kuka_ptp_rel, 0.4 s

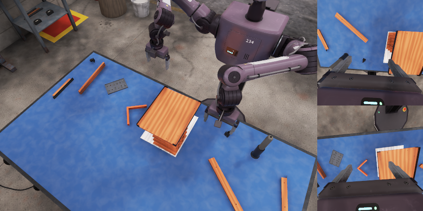R joints -2 120 17 123 -84 33 130, 364 -358 337, 0 0 -100, 0 100 0, 110. L joints 126 11 -118 71 -84 39 143, 558 86 356, 0 0 -100, 0 -100 0, 110. Torso joints 730. Base. Camera 1067 143 1186, -46 -33 -83, -55 84 -4

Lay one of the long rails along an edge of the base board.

R: PTP_REL {A1 1.12, A2 0.66, A3 -2.45, A4 0.10, A5 1.92, A6 -0.74, A7 -1.87}
L: PTP_REL {A1 0.33, A2 0.36, A3 -1.52, A4 0.93, A5 1.97, A6 0.47, A7 -2.61}
